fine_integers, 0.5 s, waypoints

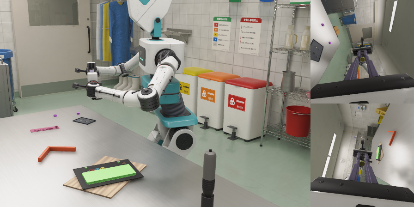R 420 -12 1035, 0 100 1, 0 0 -100, 19. L 423 28 1035, 0 -100 0, 0 0 100, 29. Base. Camera 458 1838 1400, -20 -94 -27, -98 20 1
42031,-1169,103507,-15658,3,-15,1940,42297,2812,103452,15721,-11,-26,2893,0,0,0

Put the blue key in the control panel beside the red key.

42029,-1174,103517,-15658,0,-18,1356,42286,960,103542,15727,-6,-5,2893,1,1,0
